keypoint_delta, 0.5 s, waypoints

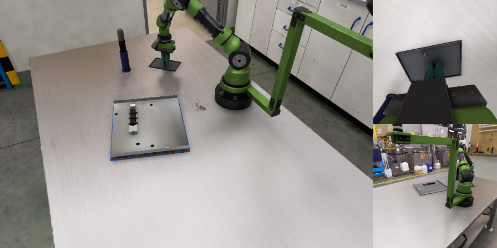R -105 735 1289, 0 100 0, 94 0 -33, 6. Camera 752, 0 67 74, 100 0 0

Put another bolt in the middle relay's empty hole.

R500486503503499513498499488
